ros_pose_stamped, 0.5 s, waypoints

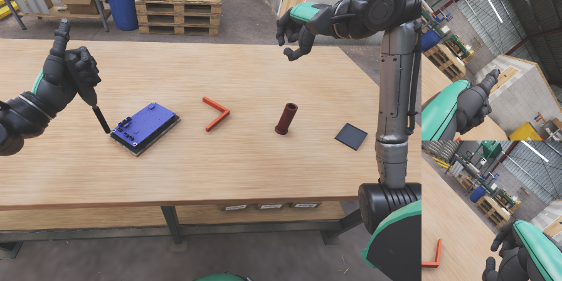R 527 -341 309, 41 0 -91, 91 9 41, 3, tips 17 34 106, 18 60 108, 6 43 74, -10 40 66, -21 39 60. L 558 51 316, 9 -99 12, -98 -10 -17, 0, tips 67 -95 80, 21 -38 73, 5 -33 68, -11 -32 67, -29 -43 74. Base. Head -18 42. Camera 140 -26 517, 61 -23 -76, -31 -95 4
right_pose: {position: {x: 0.5272, y: -0.3410, z: 0.3093}, orientation: {x: 0.661, y: 0.721, z: 0.140, w: 0.153}}
right_gripper: {position: 0.0030}
right_thumb: {thumb_x: 0.0174, thumb_y: 0.0337, thumb_z: 0.1064}
right_index: {index_x: 0.0180, index_y: 0.0602, index_z: 0.1082}
right_middle: {middle_x: 0.0064, middle_y: 0.0433, middle_z: 0.0739}
right_ring: {ring_x: -0.0103, ring_y: 0.0403, ring_z: 0.0660}
right_little: {little_x: -0.0211, little_y: 0.0389, little_z: 0.0595}
left_pose: {position: {x: 0.5580, y: 0.0506, z: 0.3161}, orientation: {x: 0.449, y: -0.487, z: 0.592, w: 0.458}}
left_gripper: {position: 0.0000}
left_thumb: {thumb_x: 0.0667, thumb_y: -0.0946, thumb_z: 0.0799}
left_index: {index_x: 0.0214, index_y: -0.0383, index_z: 0.0730}
left_middle: {middle_x: 0.0047, middle_y: -0.0330, middle_z: 0.0680}
left_ring: {ring_x: -0.0108, ring_y: -0.0316, ring_z: 0.0668}
left_little: {little_x: -0.0287, little_y: -0.0428, little_z: 0.0736}
base: {forward: 0.0000, left: 0.0000, turn_left: 0.000}
head: {pan: -0.316, tilt: 0.732}

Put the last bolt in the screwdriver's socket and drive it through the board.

right_pose: {position: {x: 0.5268, y: -0.3412, z: 0.3095}, orientation: {x: 0.661, y: 0.721, z: 0.141, w: 0.153}}
right_gripper: {position: 0.0025}
right_thumb: {thumb_x: 0.0174, thumb_y: 0.0338, thumb_z: 0.1064}
right_index: {index_x: 0.0178, index_y: 0.0592, index_z: 0.1076}
right_middle: {middle_x: 0.0063, middle_y: 0.0433, middle_z: 0.0738}
right_ring: {ring_x: -0.0103, ring_y: 0.0403, ring_z: 0.0656}
right_little: {little_x: -0.0213, little_y: 0.0393, little_z: 0.0591}
left_pose: {position: {x: 0.5575, y: 0.0503, z: 0.3167}, orientation: {x: 0.450, y: -0.489, z: 0.591, w: 0.457}}
left_gripper: {position: 0.0002}
left_thumb: {thumb_x: 0.0648, thumb_y: -0.0952, thumb_z: 0.0799}
left_index: {index_x: 0.0216, index_y: -0.0388, index_z: 0.0705}
left_middle: {middle_x: 0.0056, middle_y: -0.0356, middle_z: 0.0638}
left_ring: {ring_x: -0.0110, ring_y: -0.0338, ring_z: 0.0629}
left_little: {little_x: -0.0287, little_y: -0.0427, little_z: 0.0723}
base: {forward: 0.0345, left: 0.0466, turn_left: -0.094}
